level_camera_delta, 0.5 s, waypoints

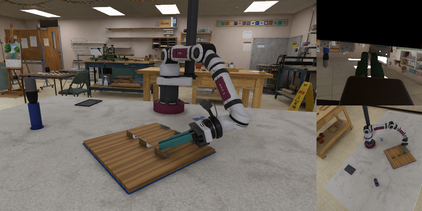R 18 256 519, -94 30 -14, 14 0 -99, 5. Camera 295, 0 26 97, 100 -2 0

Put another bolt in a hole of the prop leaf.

R500503501498500497501
